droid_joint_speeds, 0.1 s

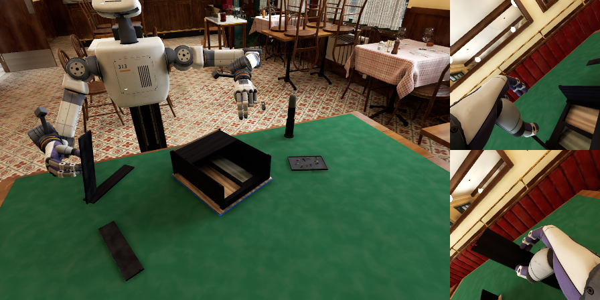R joints 22 27 -4 110 48 -48 71, 638 -187 1003, 42 88 -20, 90 -43 0, 36, tips 13 21 124, 24 70 125, 7 74 125, -10 43 56, -22 42 51. L joints 29 84 -23 121 59 -36 33, 558 340 1022, 48 -13 -87, -84 22 -50, 70, tips 15 -5 124, 24 -89 125, 6 -89 125, -10 -40 66, -21 -39 60. Torso joints 621. Base. Camera 1359 39 1441, -80 23 -55, 30 95 -4

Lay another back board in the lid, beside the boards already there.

[-0.03, -0.06, -0.06, 0.10, 0.18, 0.10, -0.06, 0.78, 0.000, 0.000, 0.000, 0.000, 0.000, 0.000, 0.000, 0.000, 0.000, 0.000, 0.000, 0.000, 0.000, 0.000, 0.000, -0.02, -0.12, 0.04, 0.04, -0.04, -0.02, 0.32, 0.28, 0.000, 0.000, 0.000, 0.000, 0.000, 0.000, 0.000, 0.000, 0.000, 0.000, 0.000, 0.000, 0.000, 0.000, 0.000, 0.000, 0.000, 0.000, 0.00]
